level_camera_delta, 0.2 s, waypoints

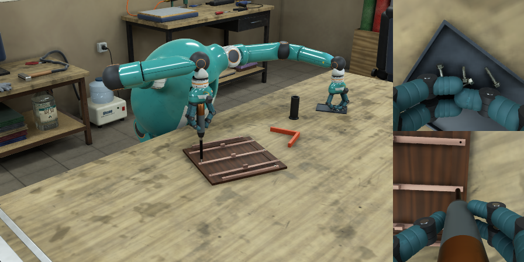R 10 641 1482, 2 100 -6, -88 -1 -47, 20, tips 0 -20 145, 12 17 147, -12 19 146. L 694 811 2053, 8 99 -6, -97 7 -24, 0, tips 0 5 128, 12 -5 129, -12 -4 129. Base. Camera 813, 0 41 91, 100 1 0

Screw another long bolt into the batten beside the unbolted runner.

R500499500500500500484t500517494i500488496m500484494 L500502500500500500500t500496498i500503499m500503499 B500500500
